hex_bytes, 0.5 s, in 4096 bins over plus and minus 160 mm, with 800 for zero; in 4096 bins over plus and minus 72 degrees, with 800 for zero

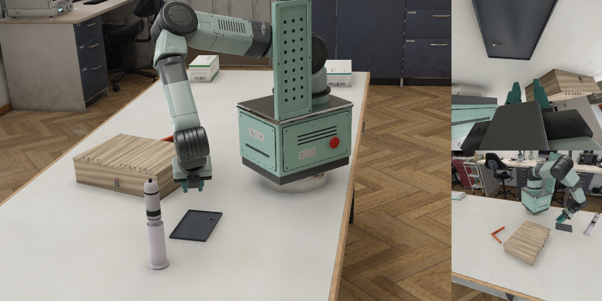R -123 689 1499, -7 77 64, -99 0 -11, 28. Camera 772, -2 37 93, 100 5 0

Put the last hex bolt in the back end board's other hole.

9546FB75752A6CF549B34
